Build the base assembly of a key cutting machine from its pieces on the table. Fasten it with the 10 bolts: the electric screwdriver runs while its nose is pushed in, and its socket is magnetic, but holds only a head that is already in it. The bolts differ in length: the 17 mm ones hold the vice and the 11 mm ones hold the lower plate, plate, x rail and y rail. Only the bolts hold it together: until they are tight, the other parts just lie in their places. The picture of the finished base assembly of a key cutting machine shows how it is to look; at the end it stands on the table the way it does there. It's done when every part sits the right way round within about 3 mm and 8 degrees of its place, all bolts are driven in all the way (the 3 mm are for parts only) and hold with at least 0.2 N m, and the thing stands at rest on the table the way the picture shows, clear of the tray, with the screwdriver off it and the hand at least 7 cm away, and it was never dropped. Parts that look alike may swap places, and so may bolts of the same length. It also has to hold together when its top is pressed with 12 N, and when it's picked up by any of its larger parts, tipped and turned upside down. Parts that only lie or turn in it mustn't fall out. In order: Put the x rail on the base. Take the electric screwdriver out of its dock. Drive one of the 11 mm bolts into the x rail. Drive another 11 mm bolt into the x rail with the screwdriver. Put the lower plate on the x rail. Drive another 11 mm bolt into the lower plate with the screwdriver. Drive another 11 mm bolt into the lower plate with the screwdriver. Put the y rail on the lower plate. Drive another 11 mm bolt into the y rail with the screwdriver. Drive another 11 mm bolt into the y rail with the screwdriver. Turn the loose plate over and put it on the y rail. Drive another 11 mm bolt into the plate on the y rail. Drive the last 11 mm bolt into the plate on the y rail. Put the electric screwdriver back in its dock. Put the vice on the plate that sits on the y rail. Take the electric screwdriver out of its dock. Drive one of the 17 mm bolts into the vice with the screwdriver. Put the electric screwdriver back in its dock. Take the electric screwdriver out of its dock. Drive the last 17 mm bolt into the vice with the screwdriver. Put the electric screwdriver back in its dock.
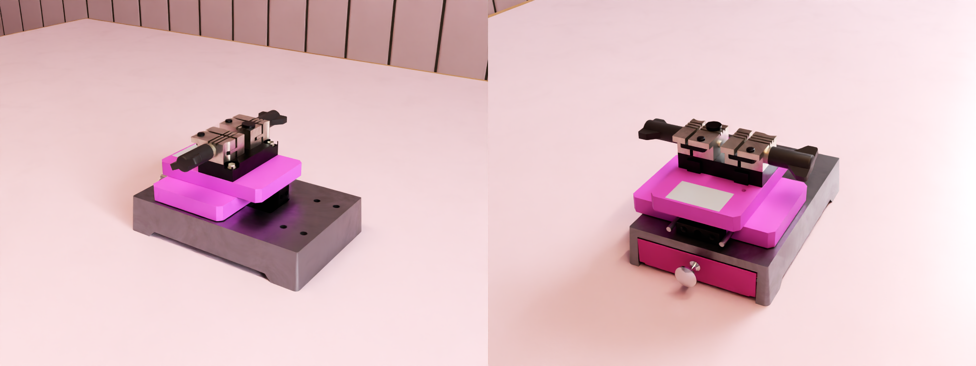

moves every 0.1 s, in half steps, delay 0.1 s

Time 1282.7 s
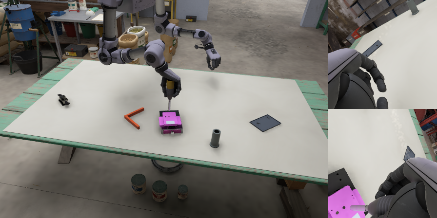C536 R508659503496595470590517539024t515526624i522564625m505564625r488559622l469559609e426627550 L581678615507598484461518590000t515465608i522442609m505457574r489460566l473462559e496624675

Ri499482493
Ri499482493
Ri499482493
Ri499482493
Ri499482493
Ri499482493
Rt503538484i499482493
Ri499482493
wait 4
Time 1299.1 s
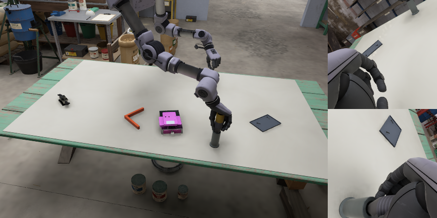C536 R565681466495595470591517537024t514526624i522564625m505564625r488559622l469559609e487609518 L581678615507598484461518590000t515465608i522442609m505457574r489460566l473462559e496624675

hold
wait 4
R500500500
R500502498
R501504498
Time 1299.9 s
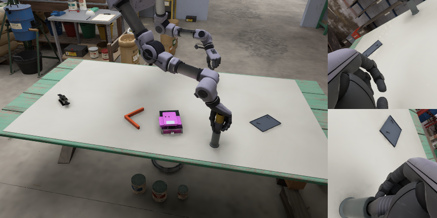C536 R565681466495595470591517537024t514525624i522564625m505564625r488559622l469559609e487609518 L581678615507598484461518590000t515465608i522442609m505457574r489460566l473462559e496624675

R503504497
R502496500i499482494m499484493
Ri499482494
hold
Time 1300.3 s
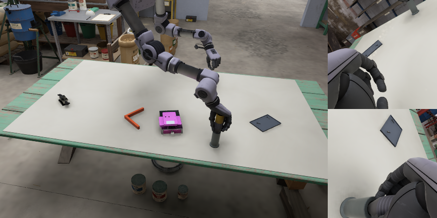C536 R565682466495595470591517537024t514526624i522564625m505564625r488559622l469559609e487609518 L581678615507598484461517590000t515465608i522442609m505457574r489460566l473462559e496624675

Ri499482493
Ri499482493
Ri499482493
Ri499482493
Ri499482493
R503500497t501522493i500490497m499491496
Rt500502500i500499500m500499500
Rt500499500i500501500m500501500r500501500l500501500
hold
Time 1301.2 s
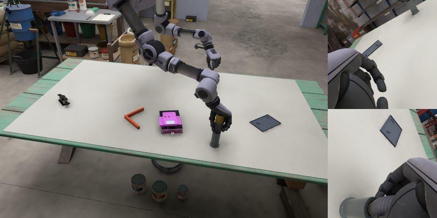C536 R565682466495595470591517537026t515523625i522564625m505565626r488559622l469559609e487609518 L581678615507598484461517590000t515465608i522442609m505457574r489460566l473462559e496624675

Ri500501500m500501500r500502500l500502500
Rt499501499i500501500m500501500r500502500l500502500
Rt499497499i500505500m500505500r500505500l499505500
Rt499495499i501509500m500508499r499510500l498508500
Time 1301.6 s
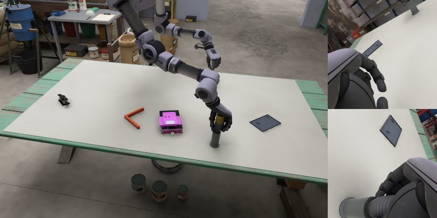C536 R565682466495595470591517537030t515522624i522567625m505567626r488561622l469561609e487609518 L581678615507598484461517590000t515465608i522442609m505457574r489460566l473462559e496624675

Rt500492500i501513500m500510500r499510500l497515500
Rt500492500i501512500m500510500r499514500l497515500
Rt501492500i501510500m500510500r499515500l497512500
Rt500492500i501510500m500511500r499514500l497512500
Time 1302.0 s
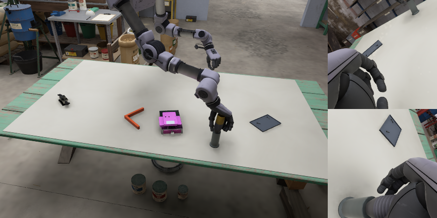C536 R565682466495595470591517537051t514513624i524580625m505578626r487575622l466578610e487609518 L581678615507598484461518590000t515465608i522442609m505457574r489460566l473462559e496624675

Ri501506500r499510500
Ri500502500m500504500
hold
hold
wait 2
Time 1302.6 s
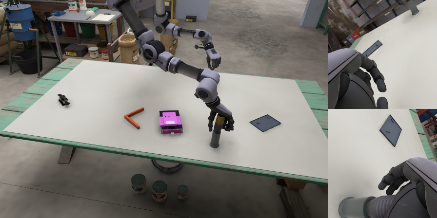C536 R565682466495595470591517537066t514506624i524587625m505587625r486588622l463588610e487609518 L581678615507598484461518590000t515465608i522442609m505457574r489460566l473462559e496624675

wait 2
R498496500
R498490500
R498480500
R500464500
R500452498
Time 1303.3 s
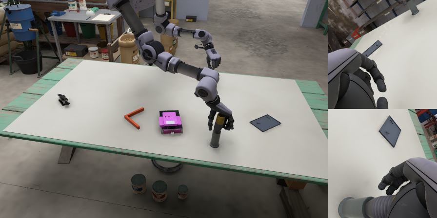C536 R565679466495595470591517537066t514506624i524587625m505587625r486588622l463588610e486610519 L581678615507598484461518590000t515465608i522442609m505457574r489460566l473462559e496624675

R498444500500502502500
R498434500
R502428500500500500500
R501430498
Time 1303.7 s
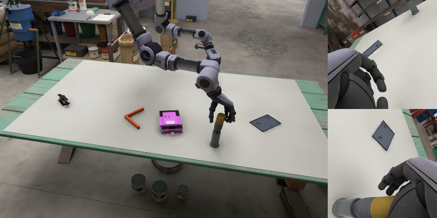C536 R565667466494595470592517536066t514506624i524587625m505587625r486588622l463588610e484611519 L581678615507598484461518590000t515465608i522442609m505457574r489460566l473462559e496624675

R500436498
R498452500
R498468500
R500482500
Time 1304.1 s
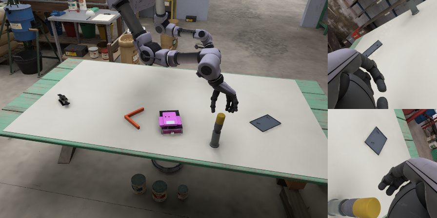C536 R565653466495595469592517536066t514506624i524587625m505587625r486588622l463588610e484611519 L581678615507598484461518590000t515465608i522442609m505457574r489460566l473462559e496624675

hold
hold
R500500500
hold
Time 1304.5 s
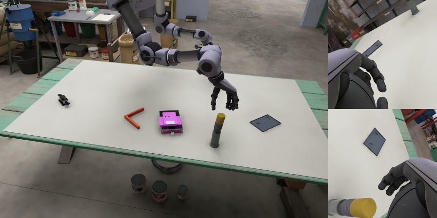C536 R565651466494595469591517536066t514506624i524587625m505587625r486588622l463588610e484611518 L581678615507598484461518590000t515465608i522442609m505457574r489460566l473462559e496624675

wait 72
B499499501
B496496503
B492491506
B488486509
B484483512
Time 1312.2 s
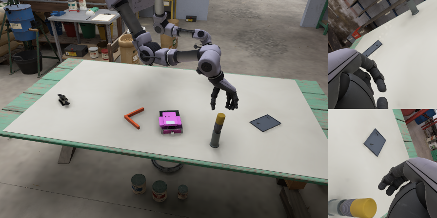C536 R564651466495595469591517537066t514506624i524587625m505587625r486588622l463588610e483611518 L579678616507598484460518590000t515465608i522442609m505457574r489460566l473462559e493624674

B481479515
B478475518
B475471521
B472468523
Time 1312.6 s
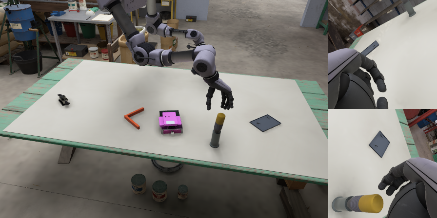C536 R558651467496595469589517541066t514506624i524587625m505587625r486588622l463588610e475611514 L567678617508598484456518588000t515465608i522442609m505457574r489460566l473462559e479624671

B469464525
B466461527
B463458530
B461456532
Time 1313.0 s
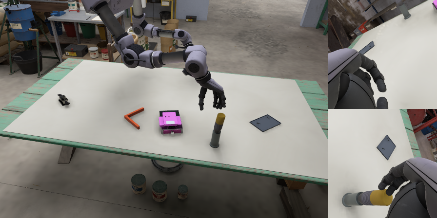C536 R550651467498595469586517548066t514506624i524587625m505587625r486588622l463588610e463611508 L547678617509598485450518585000t515465608i522442609m505457574r489460566l473462559e455624665

B459452534
B458451535
B456448536
B454446537
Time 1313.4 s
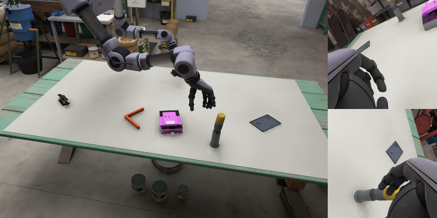C536 R538651466501595469581517556066t514506624i524587625m505587625r486588622l463588610e448611498 L520678615510598486441518579000t515465608i522442609m505457574r489460566l473462559e424623654

B453446538
B452444540
B453444539
B452443540
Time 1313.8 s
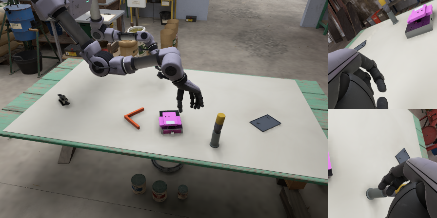C536 R525651463505595469574518565066t514506624i524587625m505587625r486588622l463588610e432611485 L490678609512598487433518572000t515465608i522442609m505457574r489460566l473462559e390623637

B452444539
B452444540
B452444540
B453446538
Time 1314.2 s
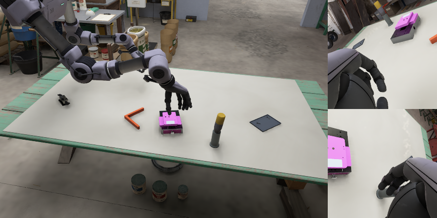C536 R512651459509595470565517574066t514506624i524587625m505587625r486588622l463588610e416611469 L459678600514598489424518563000t515465608i522442609m505457574r489460566l473462559e357623615

B453446538
B456448536
B458450534
B459453533
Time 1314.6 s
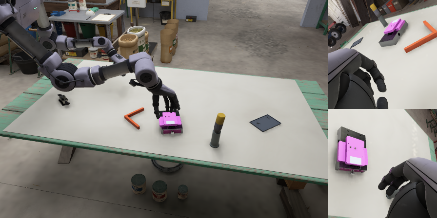C536 R499651453512595471556518581066t514506624i524587625m505587625r486588622l463588610e404611453 L431678587515598490418518554000t515465608i522442609m505457574r489460566l473462559e328624591

B461455532
B463458530
B466460528
B469464526
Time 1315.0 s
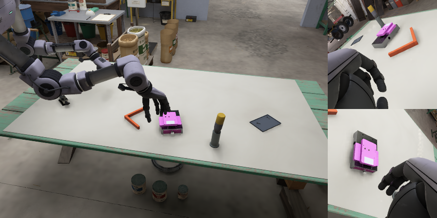C536 R490651448515595472548517586066t514506624i524587625m505587625r486588622l463588610e395611438 L409678575516598492413518546000t515465608i522442609m505457574r489460566l473462559e306624568

B472468523
B475472520
B478476517
B481479515
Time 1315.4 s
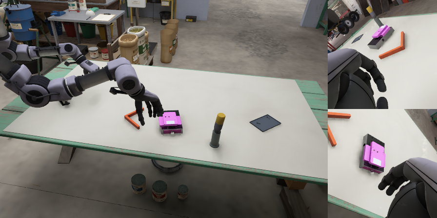C536 R483651443517595474542517589066t514506624i524587625m505587625r486588622l463588610e389611427 L394678564516598493410518540000t515465608i522442609m505457574r489460566l473462559e291624550

B485483512
B489488509
B492492506
B496495503
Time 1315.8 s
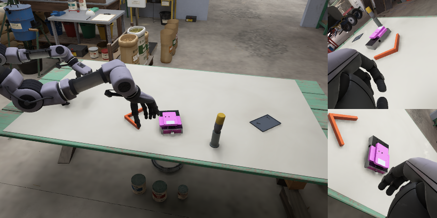C536 R480651440518595474539517590066t514506624i524587625m505587625r486588622l463588610e386611420 L386678557516598493408518536000t515465608i522442609m505457574r489460566l473462559e284624540

hold
hold
hold
hold
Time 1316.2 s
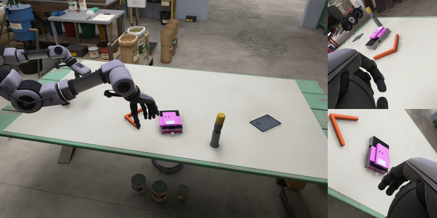C536 R480651440518595474538517591066t514506624i524587625m505587625r486588622l463588610e386611419 L385678557516598494408518536000t515465608i522442609m505457574r489460566l473462559e283624538

hold
hold
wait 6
Lt500503503i500496504m500500502
Lt499513512i501484514m500497518
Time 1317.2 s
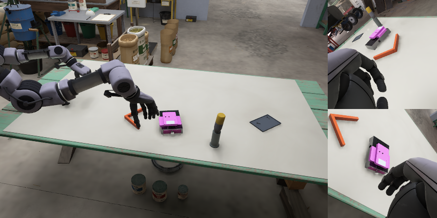C536 R479651440518595474538517591066t514506624i524587625m505587625r486588622l463588610e386611419 L385678557516598494408518536000t515465608i522442609m505457574r489460566l473462559e283624538

Lt499530516i503466516m500481539
Lt500540512i503460510m500448547
Lt501532504i503473502m500446533
Lt501519499m500460512
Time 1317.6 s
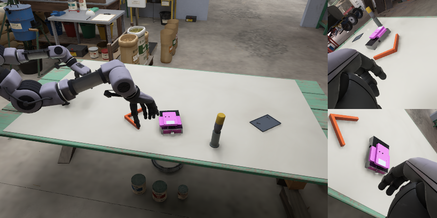C536 R479651440518595474538517591066t514506624i524587625m505587625r486588622l463588610e386611419 L385678557516598494408518536071t514500625i525403627m505425622r489460566l473462559e283624538

Lt500508498i500495498m500480500
Lt500504499
hold
hold
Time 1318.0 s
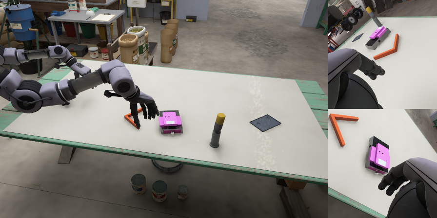C536 R479651440518595474538517591066t514506624i524587625m505587625r486588622l463588610e386611419 L385678557516598494408518536096t515512623i525399626m505394626r489460566l473462559e283624538

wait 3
Lt500499501i500499500m500501500
R491502498502500500500 L494502499500494500500t500496502i500502500m500505500
R478506495506502501500 L483504498499488502500t500492502i499506500m500508500
R456512488511504502500 L466510496497476507500t500490501i499509500m500510500
R441518483515504503500 L454512496498464509500t500489500i499510499m500511500
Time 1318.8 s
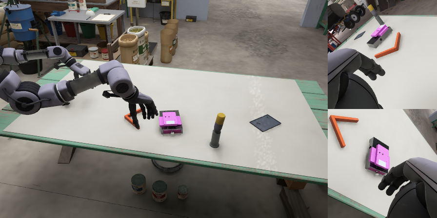C536 R477652439518596476539516591066t514506624i524587625m505587625r486588622l463588610e384613418 L383679557516599494407517532093t515508624i525402626m505399625r489460566l473462559e281623537

R421522477519506504500 L439516494498454509500t500490500i499510500m500511500
R410524476521508503500 L429520494496448511500t500490500i499509500m500511500
R404528475522508505500 L423520495499444513500t500495500i500504500m500505500
R406530477524506505500 L425518497500442510500t500496500i500503500m500505500
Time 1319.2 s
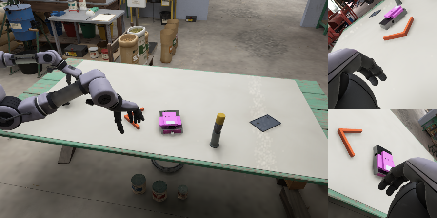C536 R461656435515598488543504590066t514506624i524587625m505587625r486588622l463588610e368621406 L371682556510599495401510500067t515495625i524414626m505412625r489460566l473462559e269622527

R408528476524506505500 L431518495500442510500t500497500
R406528477524508507500 L431518495501442512500i500502500
R415524481522508507500 L438518498502448510500t500487499i499507499m500507499r500499498l500500499
R428522484518506506500 L447516500504456507500t501477497i499512499m500512498r500500497l500500497
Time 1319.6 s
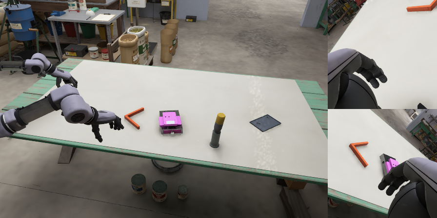C536 R440662431511599504548491587066t514506624i524587625m505587625r486588622l463588610e348624388 L355686555504600497409502458059t515491625i524417626m505417625r489460566l473462559e261619512

R450516487513504503500 L461512501504468507500t500501500i500498500m500499500r500500501l500500501
R470512493509502502500 L475506500503480505500
R487506497 L490504500m500492501l500500502
hold
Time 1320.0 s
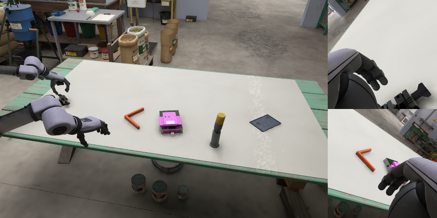C536 R429665429509599514551483584066t514506624i524587625m505587625r486588622l463587610e337622377 L346688555500600500422499437049t515484624i524420625m505420625r489460566l473463559e258617505

hold
hold
hold
hold
hold
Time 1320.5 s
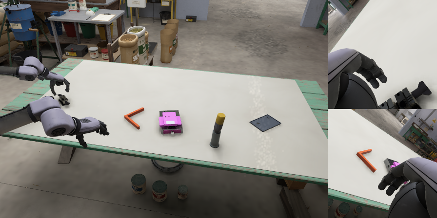C536 R428666429509599514551483584066t514506624i524587625m505587625r486588622l463587610e336622377 L346688555499600500423499436057t515489625i524417625m505417625r489460566l473462560e258617504

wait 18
L498504500
L498510500500498500500
L498520500
L499530502500500498500
L497540503
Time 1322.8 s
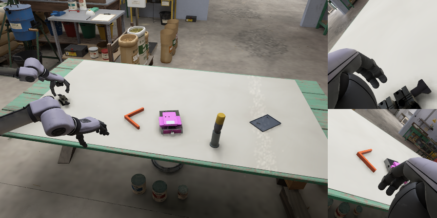C536 R428666429509599514551483584066t514506624i524587625m505587625r486588622l463587610e336622377 L345691555499600500423499436057t515489625i524417625m505417625r489460566l473462560e259617504

L496544501
L498542499
L500536500
L500526500
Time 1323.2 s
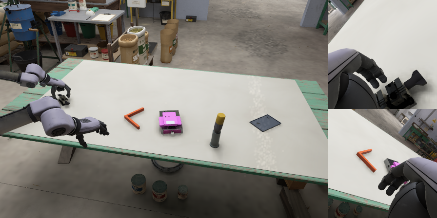C536 R428666429509599514551483584066t514506624i524587625m505587625r486588622l463587610e336622377 L345700555500600500423500436057t515489625i524417625m505417625r489460566l473462560e261619506

L500520500
L500514500
L500510502
hold
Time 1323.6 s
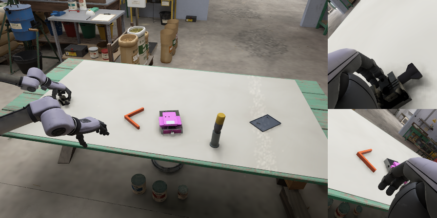C536 R428666429509599514551483584066t514506624i524587625m505587625r486588622l463587610e336622377 L345704555500600500423500436057t515489625i524417625m505417625r489460566l473462560e262620506

hold
Lt500498500i500501500m500501500
Lt500495500i500504500m500504500
Lt500494500i500505500m500505500
Li500505500m500505500
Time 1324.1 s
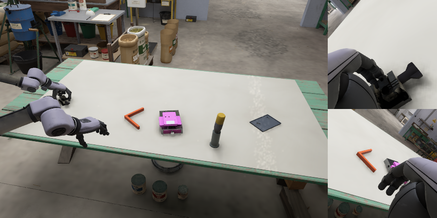C536 R428666429509599514551483584066t514506624i524587625m505587625r486588622l463587610e336622377 L345705556500600500423500436052t515486625i524419625m505419625r489460566l473462560e263620507

Lt500496500i500505500m500505500
Lt500496500i500505500m500505500
Lt500496500i500505500m500505500
Lt500496500i499505500m500505500
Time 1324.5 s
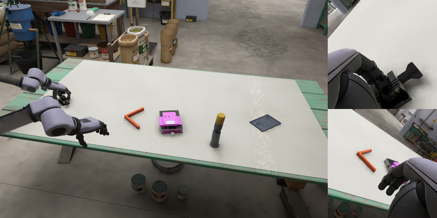C536 R428666429509599514551483584066t514506624i524587625m505587625r486588622l463587610e336622377 L345705556500600500423500436040t515481625i523426625m505426625r489460566l473462560e263620507

Lt500496500i499505500m500505500
Lt500495500i499505500m500505500
Lt500500499i499506500m500500499
Lt500497499i500502499m500502499
Lt501486497i500506498m500507498r500500498l500500499
Lt502475494i499510497m500512497r500500497l500500497
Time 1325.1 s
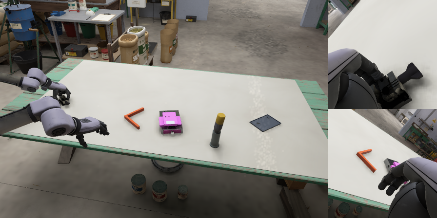C536 R428666429509599514551483584066t514506624i524587625m505587625r486588622l463587610e336622377 L345705556500600500423500436033t515479624i522431625m505429625r489460566l473462559e263620507

Lt503470491i499514496m500514495
Lr500500497
L500500500i499514496m500514495r500500497l500500498
Ll500500498
Lr500500497l500500498
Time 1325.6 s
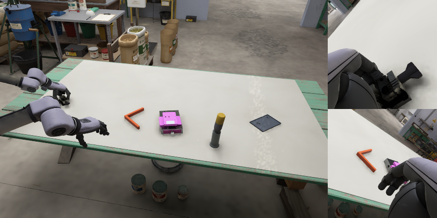C536 R428666429509599514551483584066t514506624i524587625m505587625r486588622l463587610e336622377 L345705556500600500423500436030t515476624i522432625m505430625r489460562l473462556e263620507

Ll500500498
Lr500499497l500499498
Ll500499498
L500498500r500499498l500499498
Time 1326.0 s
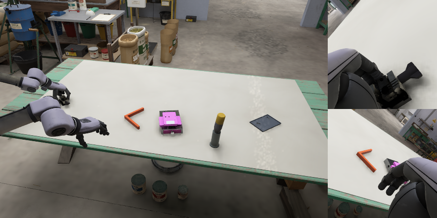C536 R428666429509599514551483584066t514506624i524587625m505587625r486588622l463587610e336622377 L345705556500600500423500436030t515476624i522432625m505430625r488459558l473462553e263620507

L500492498498500500500r500499498
L500480498i499515496l500499499
L502466500r500499499
L504444501r500499499l500499499
